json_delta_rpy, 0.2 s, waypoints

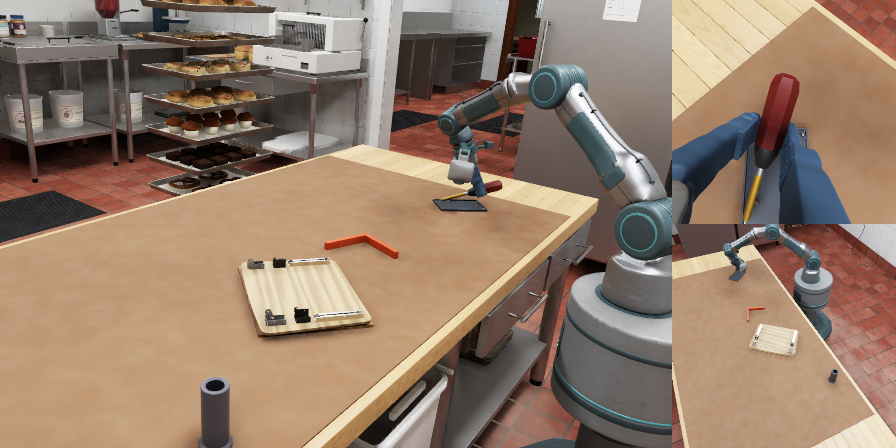R 563 -328 51, -36 -29 -89, -48 87 -9, 30. Base. Camera -102 1409 609, 53 -77 -36, -81 -59 7

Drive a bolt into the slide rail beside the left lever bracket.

{"arm": {"position": {"x": 8.6, "y": 7.1, "z": -0.6}, "rotation": {"roll": -0.6, "pitch": 0.4, "yaw": -1.8}, "grip": 0.00}, "base": {"forward": 0.1, "left": -0.8, "turn_left": 0.0}}
